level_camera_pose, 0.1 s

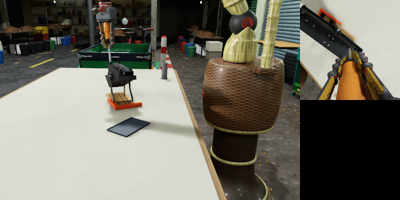R -209 132 1286, 6 100 0, -89 5 45, 25. Base. Camera 400, 0 31 95, 100 -1 0
R448533572506600500411505545025 B500500500

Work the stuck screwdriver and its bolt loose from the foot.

R448532571507600498411507545006
